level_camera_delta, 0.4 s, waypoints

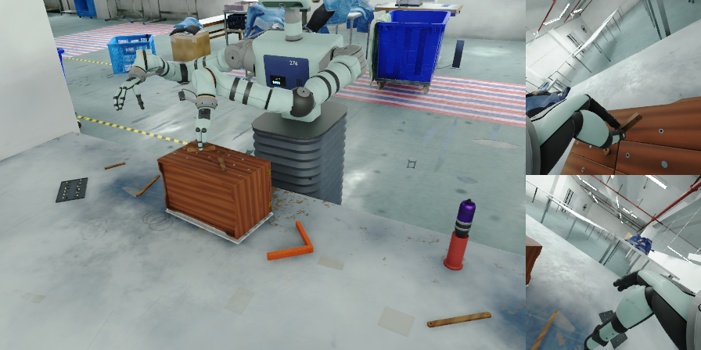R -492 477 1382, 4 92 -38, -55 -30 -78, 81, tips 13 -10 103, 18 89 104, 3 90 105. L -203 508 1091, -11 99 -1, -9 0 100, 0, tips 14 -32 104, 14 -45 106, 5 -38 52. Base. Camera 750, -2 49 87, 100 4 0

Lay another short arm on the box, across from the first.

R500500500500500500500t500500500m500500500 L482517509500503500500t502490496i502511495m500500500 B500500500
